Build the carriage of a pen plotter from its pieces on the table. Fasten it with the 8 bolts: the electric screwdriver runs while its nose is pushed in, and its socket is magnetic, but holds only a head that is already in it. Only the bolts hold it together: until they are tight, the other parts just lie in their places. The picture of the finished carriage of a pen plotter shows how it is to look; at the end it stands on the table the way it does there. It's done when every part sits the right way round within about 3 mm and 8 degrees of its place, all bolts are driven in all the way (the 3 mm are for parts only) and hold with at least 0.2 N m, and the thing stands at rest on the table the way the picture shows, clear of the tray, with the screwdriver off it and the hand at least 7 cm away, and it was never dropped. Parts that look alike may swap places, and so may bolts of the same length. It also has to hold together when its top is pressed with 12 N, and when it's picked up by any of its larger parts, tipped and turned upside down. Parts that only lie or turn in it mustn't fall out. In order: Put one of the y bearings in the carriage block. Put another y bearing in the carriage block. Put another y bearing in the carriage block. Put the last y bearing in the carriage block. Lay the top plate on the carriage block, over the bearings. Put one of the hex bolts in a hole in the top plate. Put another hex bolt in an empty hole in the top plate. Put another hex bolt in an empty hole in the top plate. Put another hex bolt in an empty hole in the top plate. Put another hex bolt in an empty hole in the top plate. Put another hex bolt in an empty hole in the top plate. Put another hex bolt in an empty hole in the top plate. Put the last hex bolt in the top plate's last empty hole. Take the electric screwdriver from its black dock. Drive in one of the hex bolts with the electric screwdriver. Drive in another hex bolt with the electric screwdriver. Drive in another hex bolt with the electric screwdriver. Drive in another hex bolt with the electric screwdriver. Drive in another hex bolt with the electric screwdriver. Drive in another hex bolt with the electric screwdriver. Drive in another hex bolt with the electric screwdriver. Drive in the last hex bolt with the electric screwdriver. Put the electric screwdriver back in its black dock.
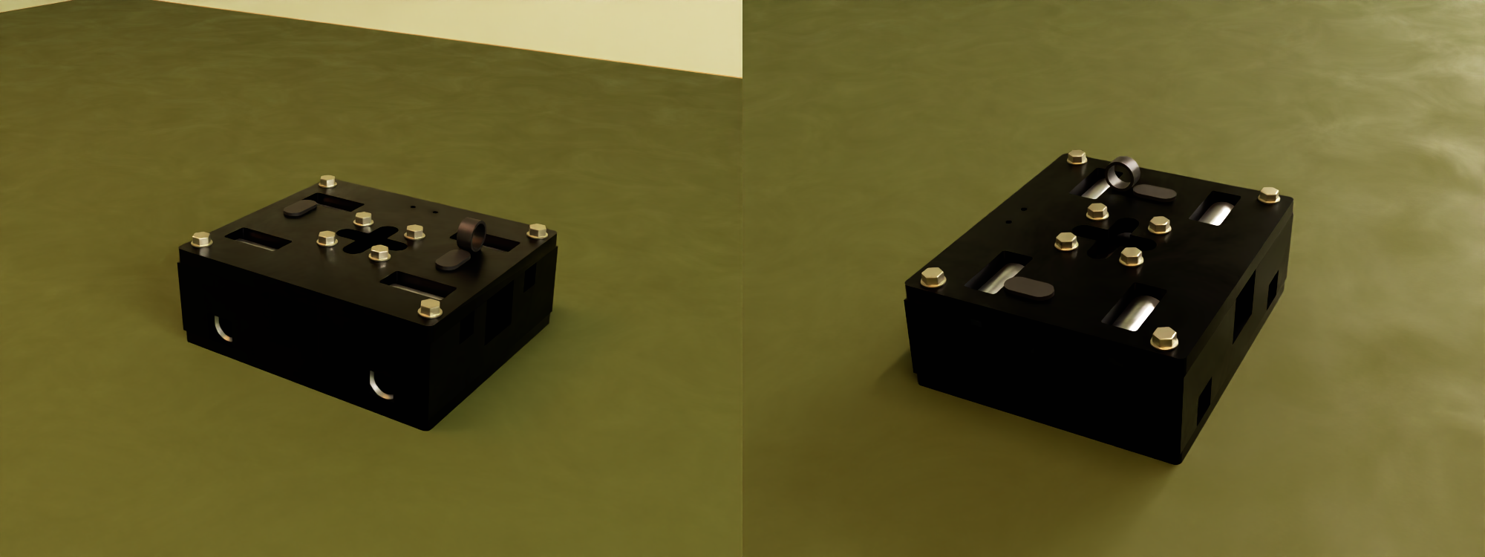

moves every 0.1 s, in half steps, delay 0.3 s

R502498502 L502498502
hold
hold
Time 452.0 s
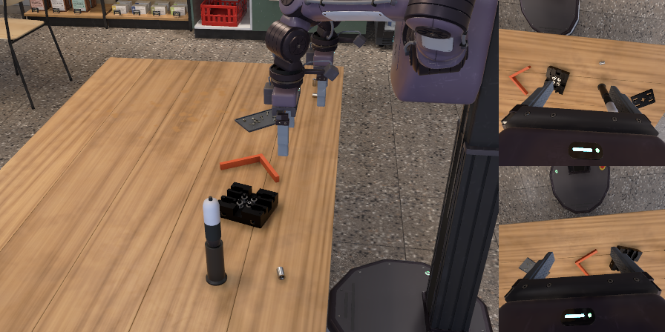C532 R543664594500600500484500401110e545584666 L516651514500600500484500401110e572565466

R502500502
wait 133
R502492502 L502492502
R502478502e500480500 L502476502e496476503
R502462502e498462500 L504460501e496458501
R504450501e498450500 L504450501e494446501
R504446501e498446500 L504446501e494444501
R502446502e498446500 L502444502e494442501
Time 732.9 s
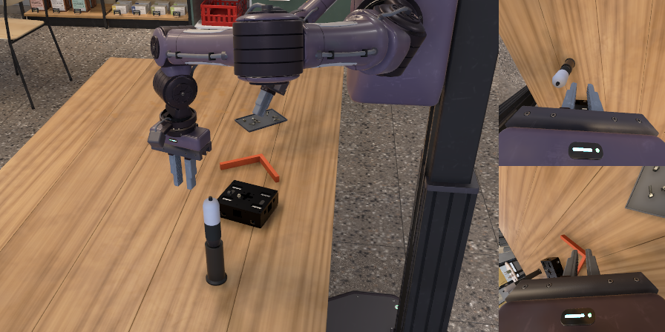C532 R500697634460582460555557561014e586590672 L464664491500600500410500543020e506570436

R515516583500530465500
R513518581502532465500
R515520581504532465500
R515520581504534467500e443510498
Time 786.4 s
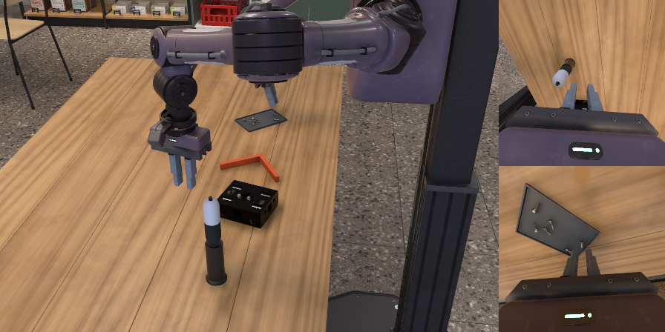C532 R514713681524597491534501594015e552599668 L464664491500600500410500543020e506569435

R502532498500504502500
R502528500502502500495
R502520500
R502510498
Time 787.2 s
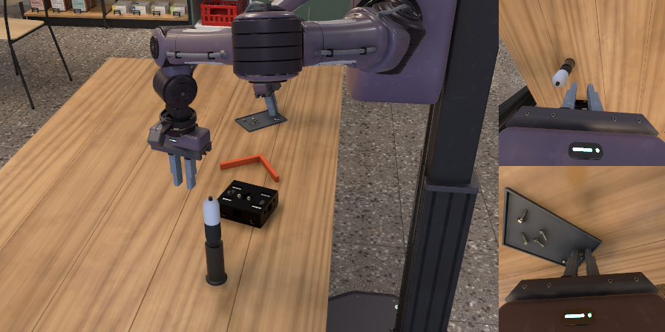C532 R514722681524597490537500593013e549605665 L464664491500600500410500543020e506569436

hold
hold
R502502498498500500500
hold
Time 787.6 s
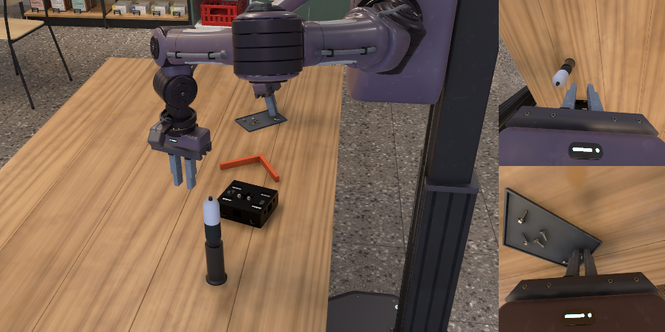C532 R514722681524597491537500593008e548605665 L464664491500600500410500543020e506569436

hold
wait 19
R502496498
R501490496
R500476490499498504500
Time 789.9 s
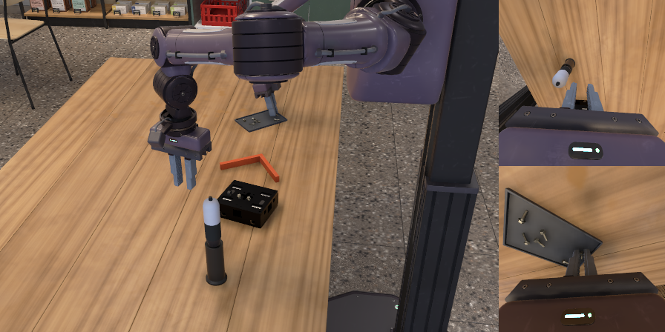C532 R514722681524597490537501593008e548605665 L464664491500600500410500543020e506569436

R498462480496494509500
R497454462493488516500
R493450440491484520500
R490452425490482524500
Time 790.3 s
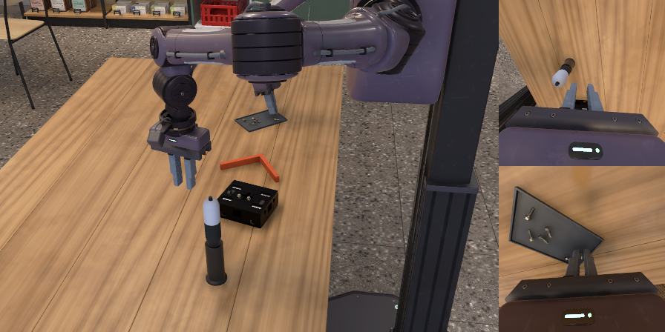C532 R514719680522597489536502593008e550603666 L464664491500600500410500543020e506569435

R490460414490482524500
R487468409492482524500
R487474407492482524500
R488478405492482524500
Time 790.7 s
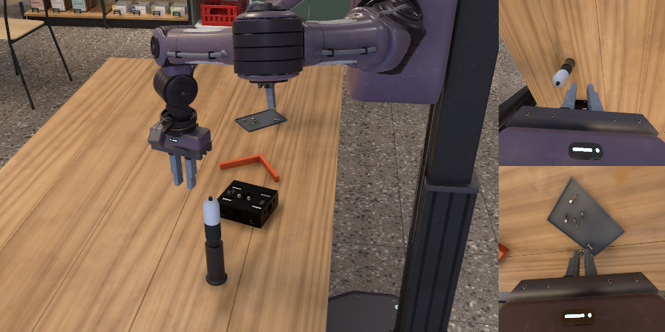C532 R512709667508599485523513597008e564596671 L464664491500600500410500543020e506569435

R488482405494482523500
R488484403496484523500
R488482401496484523500
R490482400497484525500
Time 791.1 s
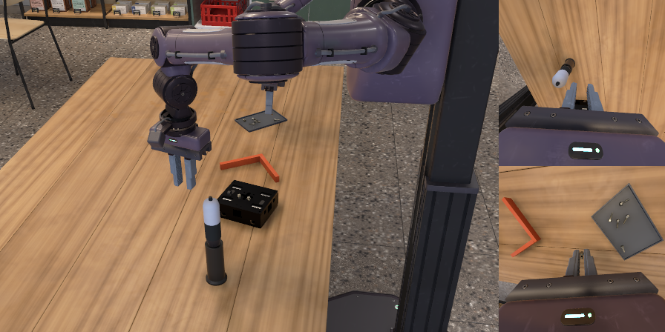C532 R509703646493598480506520598008e574593673 L464664491500600500410500543020e506569436

R490484402497484525500
R488488403498484523500e480506500
R484490401498484525500
R482492402501484526500
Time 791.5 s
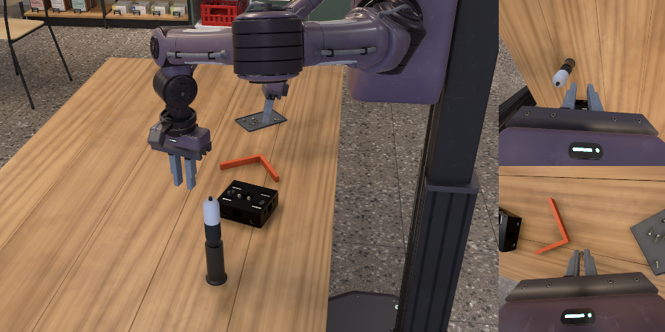C532 R506700624478595476490522597008e576593673 L464664491500600500410500543020e506569436

R484496403500486524500e456526494
R482498406501486526500
R480500406503484528500
R483506408503486526500e439546479
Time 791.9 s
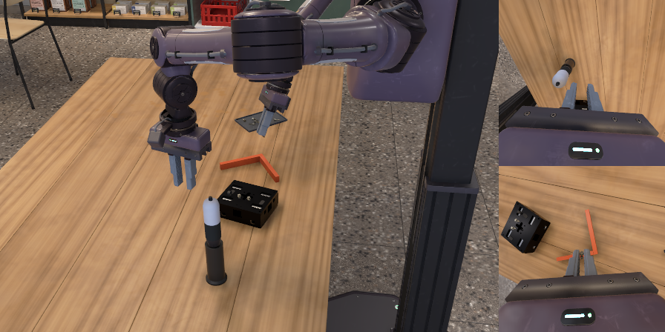C532 R502698603464589473474519595008e571596672 L464664491500600500410500543020e506569436

R480510412503486528500
R476516427505486526500
R477518441504488524500
R482518461503492518500
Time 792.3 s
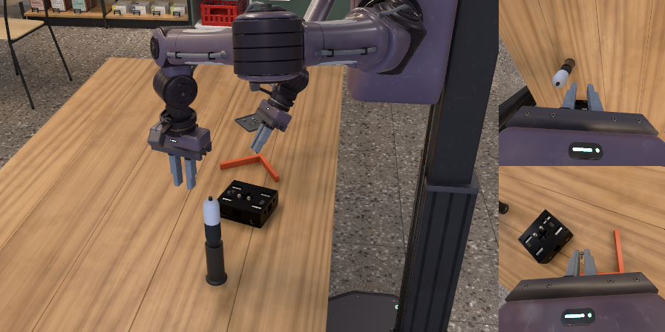C532 R497699582450581469461510591008e559604669 L464664491500600500410500543020e506569436

R488514480502496512500
R495508493
R500502498
hold
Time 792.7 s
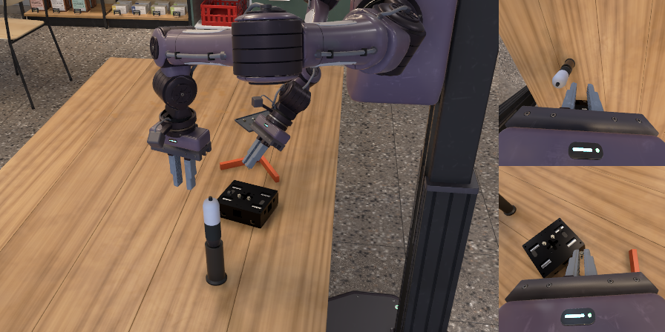C532 R493703570441574468453501588008e549615662 L464664491500600500410500543020e506570436

hold
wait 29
R495500497
R484502491
R475506486
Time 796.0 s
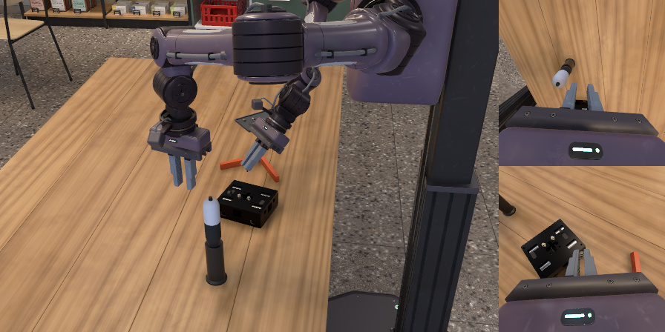C532 R492704570440573468453500588008e548616661 L464664491500600500410500543020e506570436

R471514485
R473516485
R482512489
R493510495
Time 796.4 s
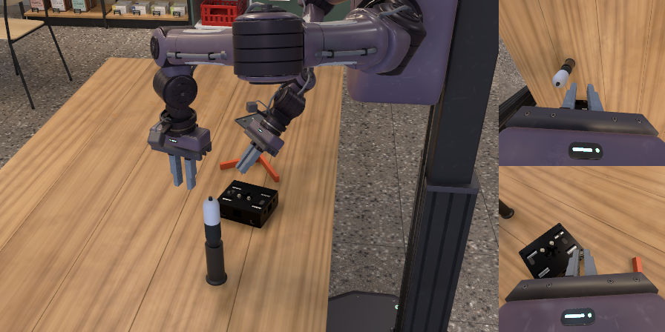C532 R488705568440573468453500588008e546617659 L464664491500600500410500543020e506570436

R500508500
R502506502
R502506500
R502504498
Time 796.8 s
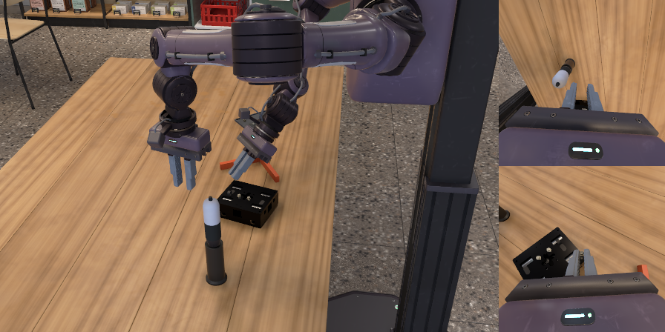C532 R484708566440573468453500588008e542620656 L464664491500600500410500543020e506570436

hold
R500502498
R500502498
R500502498499498504500
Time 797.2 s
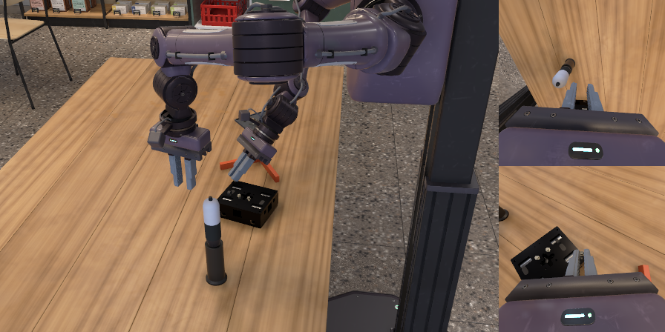C532 R484709565440573468453500588008e542620655 L464664491500600500410500543020e506570436

R500500498494498511500
R500498498489500518500
R500498498486500523500e507516493
R500498498485500527500
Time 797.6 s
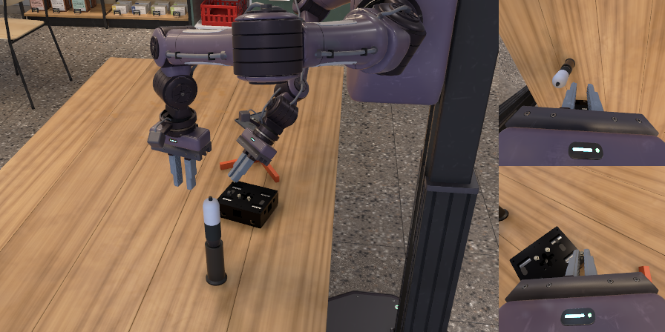C532 R483710565438571467452500588008e542621655 L464664491500600500410500543020e506570436

R500498500485500529500
R500498500487500527500
R502500502488500523500
R502500502492500514500
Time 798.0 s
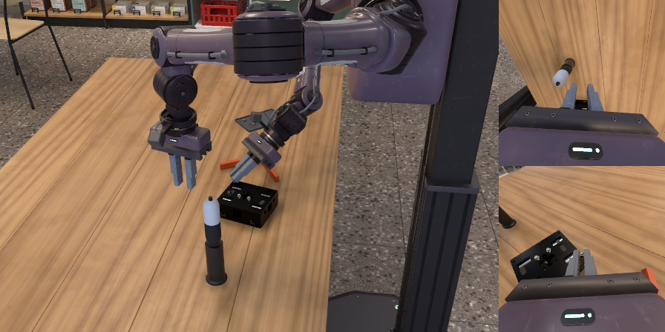C532 R484710565427556460452500588008e544624654 L464664491500600500410500543020e506569436

R502502502497500507500
hold
hold
hold
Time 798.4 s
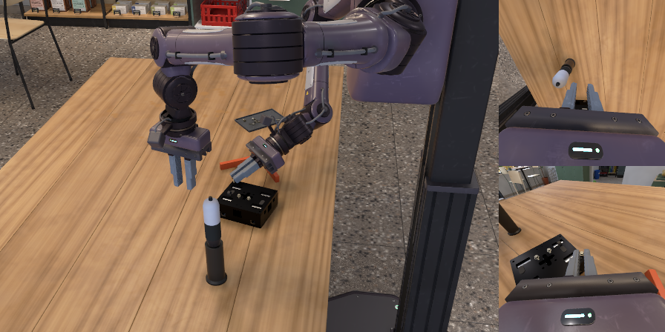C532 R484710566421542457452500588008e546630651 L464664491500600500410500543020e506569436

hold
hold
hold
hold
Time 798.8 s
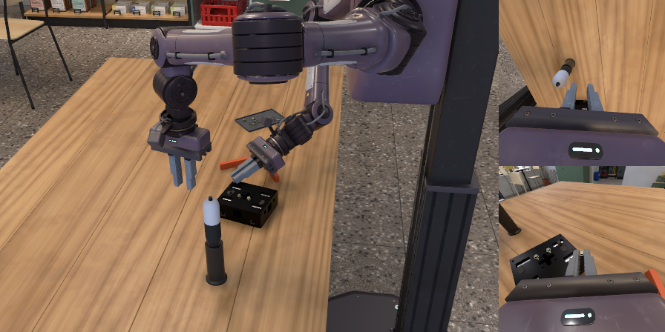C532 R484710566420542456452500588008e547630651 L464664491500600500410500543020e506569436

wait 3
R500500500500502500515
R500500500500502500506
R500500502500500500500
hold
hold
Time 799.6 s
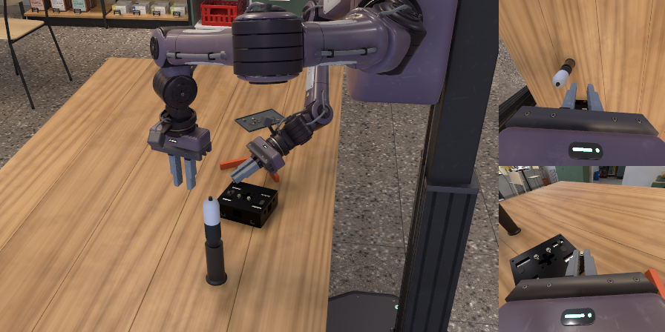C532 R484710566420542457452500588008e547631651 L464664491500600500410500543020e506569436

hold
hold
hold
hold
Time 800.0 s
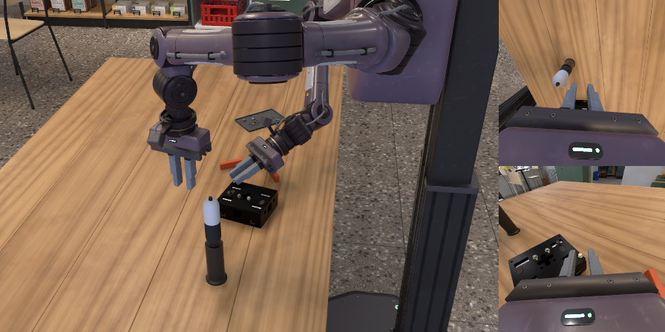C532 R484710566420542457452500588017e547630651 L464664491500600500410500543020e506569436

hold
hold
hold
hold
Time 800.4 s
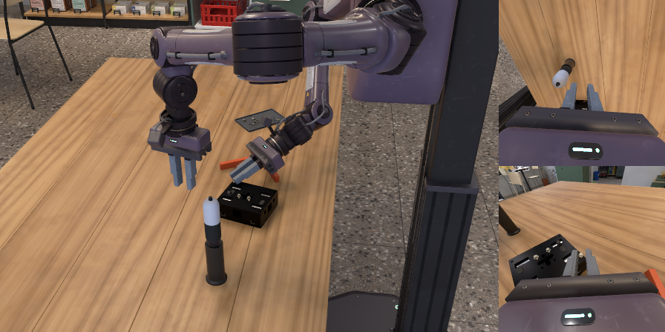C532 R484710566420542457452500588014e547631651 L464664491500600500410500543020e506569436

hold
hold
hold
hold
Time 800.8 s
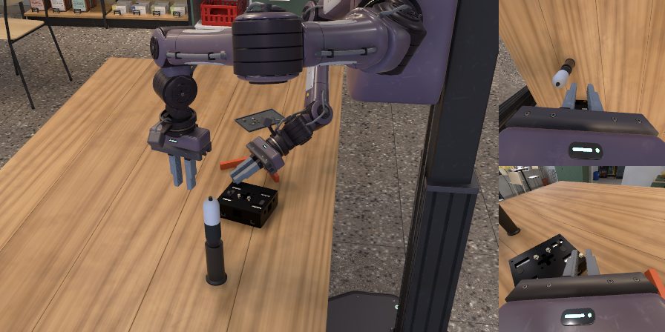C532 R484710566420542457452500588014e547631651 L464664491500600500410500543020e506569436

hold
hold
hold
hold
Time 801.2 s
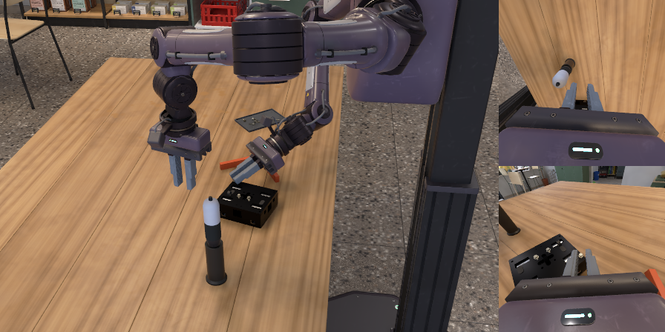C532 R484710566420542457452500588014e547631651 L464664491500600500410500543020e506569436

hold
hold
hold
hold
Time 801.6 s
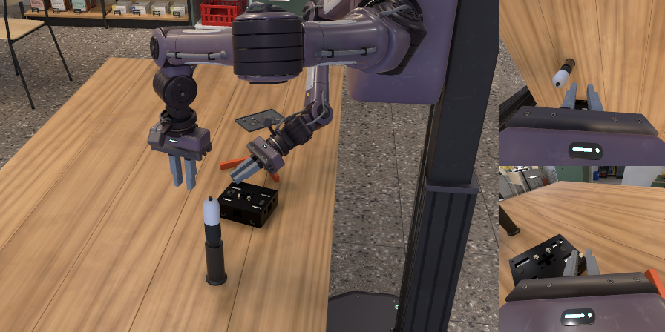C532 R484710566420542457452500588014e547631651 L464664491500600500410500543020e506569436

hold
hold
hold
hold
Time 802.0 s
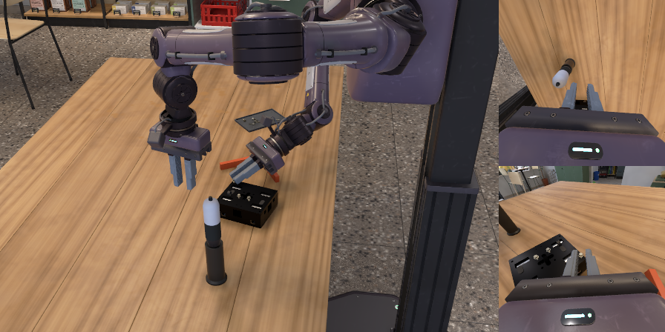C532 R484710566420542457452500588014e547631651 L464664491500600500410500543020e506569436

hold
hold
hold
hold
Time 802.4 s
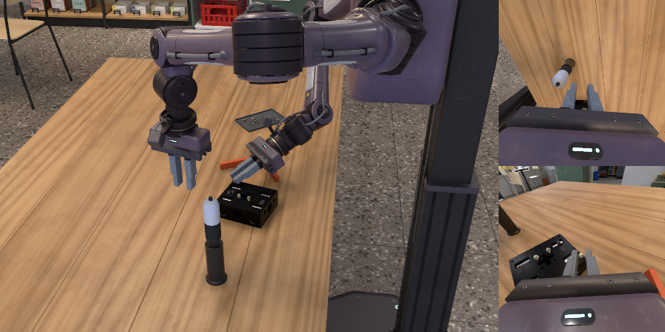C532 R484710566420542457452500588014e547631651 L464664491500600500410500543020e506569436

hold
hold
hold
hold
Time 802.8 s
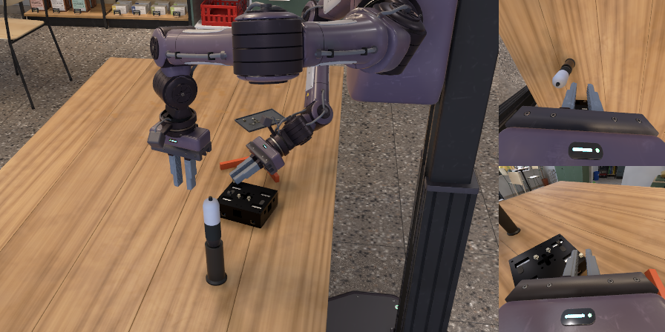C532 R484710566420542457452500588014e547631651 L464664491500600500410500543020e506569436

hold
hold
hold
hold
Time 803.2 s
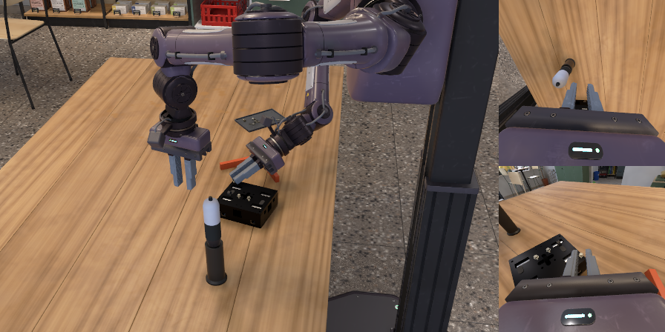C532 R484710566420542457452500588014e547631651 L464664491500600500410500543020e506569436

hold
hold
hold
hold
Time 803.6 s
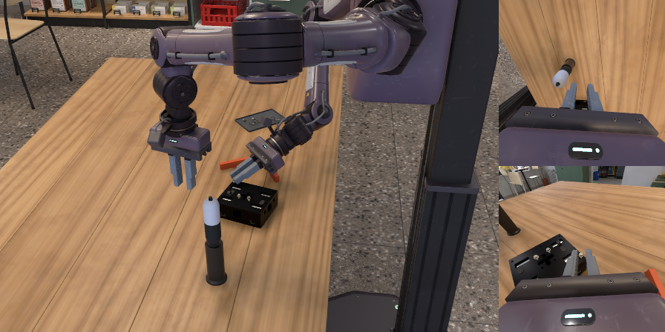C532 R484710566420542457452500588014e547631651 L464664491500600500410500543020e506569436

hold
hold
hold
hold
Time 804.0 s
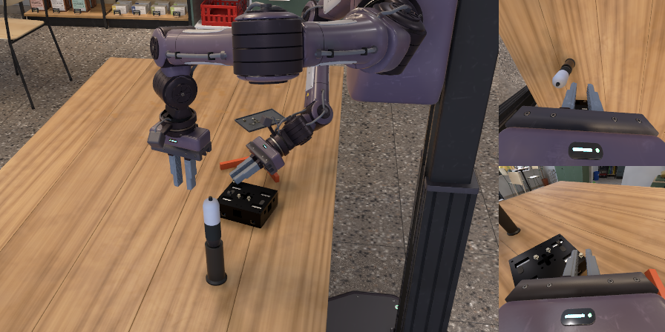C532 R484710566420542457452500588014e547631651 L464664491500600500410500543020e506569436

hold
hold
hold
hold
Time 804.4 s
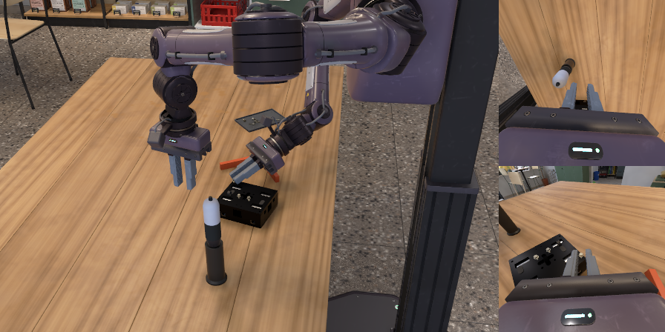C532 R484710566420542457452500588014e547631651 L464664491500600500410500543020e506569436

hold
hold
hold
hold
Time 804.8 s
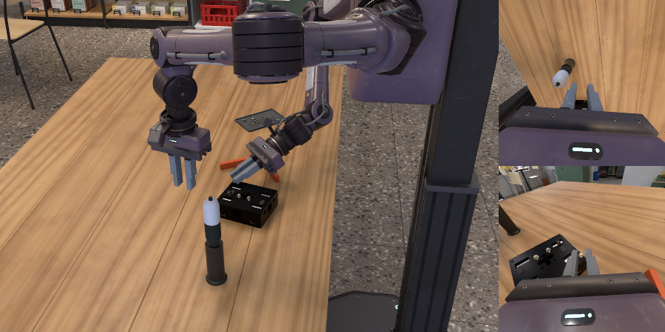C532 R484710566420542457452500588014e547631651 L464664491500600500410500543020e506569436

hold
hold
hold
hold
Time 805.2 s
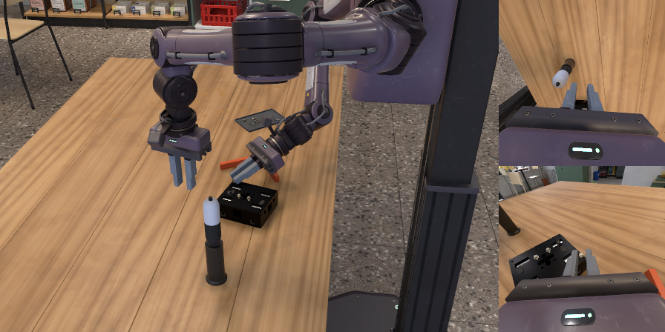C532 R484710566420542457452500588014e547631651 L464664491500600500410500543020e506569436

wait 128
R504496499
R504492501
R511482506
R520472509
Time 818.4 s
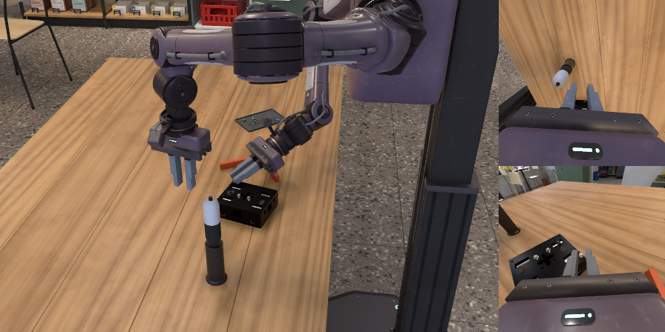C532 R484710566420542457452500588014e547631651 L464664491500600500410500543020e506569436

R524462520501500492500
R524456532501502484500
R519458547502502475500
R512464563502504467500
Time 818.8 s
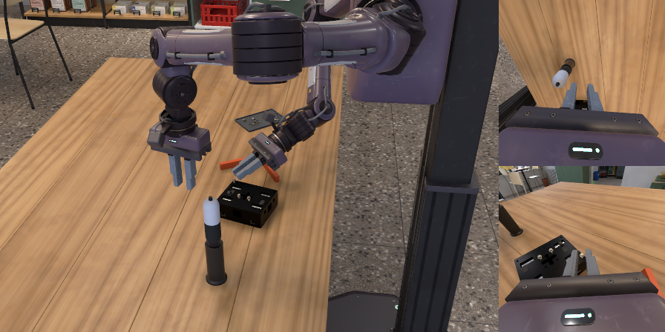C532 R486707567420542457452500588014e548628653 L464664491500600500410500543020e506569436

R508474578501506463500e542406549
R507484584503506461500
R507490590505506462500
R510494596505506462500
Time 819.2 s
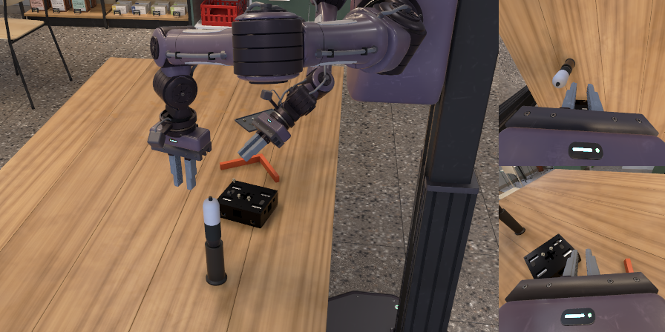C532 R490698577428557459455507589014e555613665 L464664491500600500410500543020e506569436

R510500598505508462500
R508504600506508464500
R506506601508508466500
R506510601508510466500
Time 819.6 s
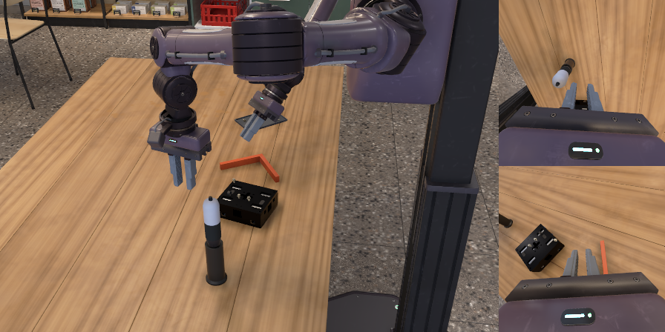C532 R492695596445576464463517591014e567597671 L464664491500600500410500543020e506569436

R508512598510510466500
R510512598510510466500
R510514596510510466500
R510516598512512467500e452496495
